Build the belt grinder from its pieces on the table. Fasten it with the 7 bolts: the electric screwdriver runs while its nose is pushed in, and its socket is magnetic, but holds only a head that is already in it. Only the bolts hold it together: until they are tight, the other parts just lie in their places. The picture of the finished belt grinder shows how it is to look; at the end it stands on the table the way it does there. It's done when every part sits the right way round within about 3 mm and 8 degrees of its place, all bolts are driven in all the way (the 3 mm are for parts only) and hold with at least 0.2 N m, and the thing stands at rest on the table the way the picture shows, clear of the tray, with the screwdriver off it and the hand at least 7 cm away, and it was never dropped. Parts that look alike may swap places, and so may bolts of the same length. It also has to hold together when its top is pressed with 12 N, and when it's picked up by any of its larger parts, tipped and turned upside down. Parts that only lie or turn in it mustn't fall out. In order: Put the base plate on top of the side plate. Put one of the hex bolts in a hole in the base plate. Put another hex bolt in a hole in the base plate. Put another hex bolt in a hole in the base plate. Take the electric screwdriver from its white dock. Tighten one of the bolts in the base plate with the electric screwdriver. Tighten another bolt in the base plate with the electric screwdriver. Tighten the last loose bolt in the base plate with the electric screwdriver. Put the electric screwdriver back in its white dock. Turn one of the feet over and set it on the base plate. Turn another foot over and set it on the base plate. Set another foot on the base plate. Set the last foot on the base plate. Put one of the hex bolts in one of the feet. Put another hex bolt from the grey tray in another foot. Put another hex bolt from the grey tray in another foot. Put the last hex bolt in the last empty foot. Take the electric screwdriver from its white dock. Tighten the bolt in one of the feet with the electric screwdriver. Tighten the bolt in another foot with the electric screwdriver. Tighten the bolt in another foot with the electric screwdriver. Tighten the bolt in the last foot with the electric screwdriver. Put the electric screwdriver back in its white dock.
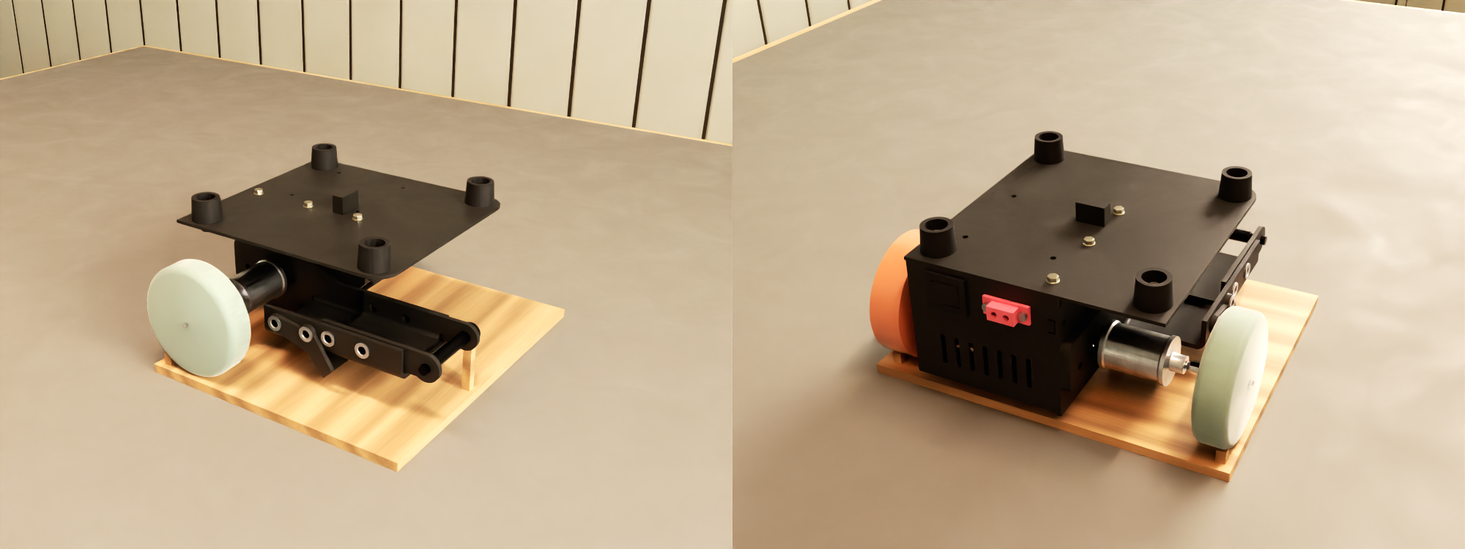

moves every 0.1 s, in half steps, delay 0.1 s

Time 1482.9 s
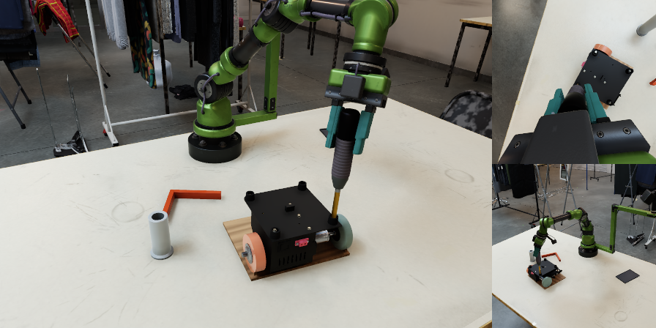C529 R544577401483594469415502553038e522533489

hold
hold
hold
hold
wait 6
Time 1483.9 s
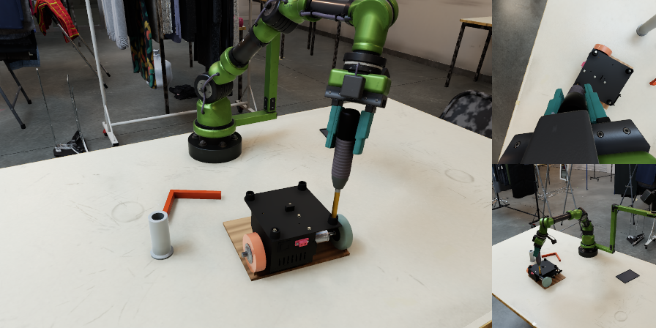C529 R544577401483594469415502552038e522533489

hold
hold
hold
hold
hold
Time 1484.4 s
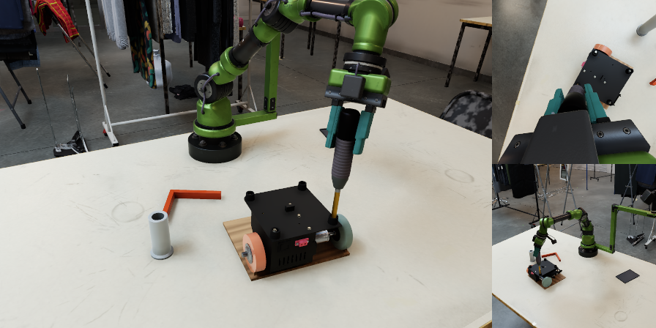C529 R544577401483594469415502553038e522533489

hold
hold
hold
hold
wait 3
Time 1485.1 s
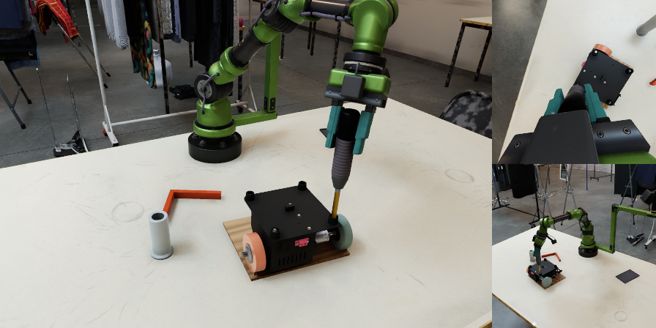C529 R544577401483594469415502553038e522533489

hold
hold
hold
hold
hold
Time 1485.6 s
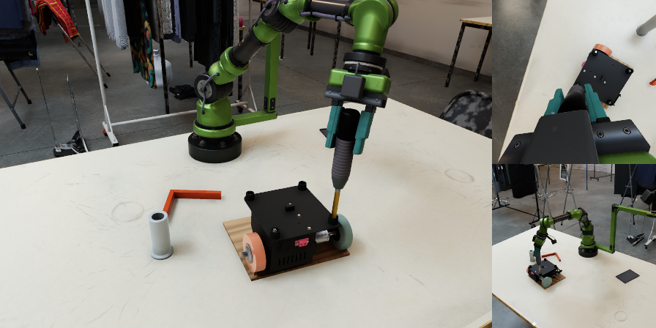C529 R544577401483594469415502553038e522533489

hold
hold
hold
hold
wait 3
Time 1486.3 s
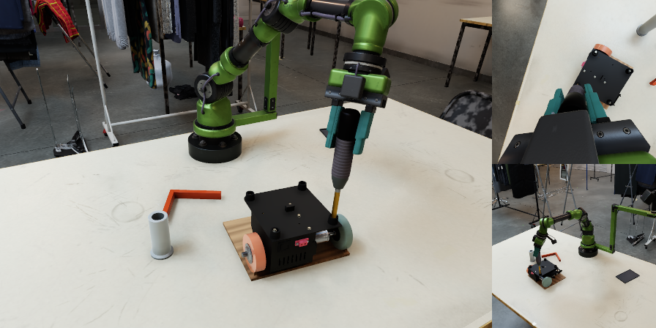C529 R544577401483594469415502553038e522533489

hold
hold
hold
hold
hold
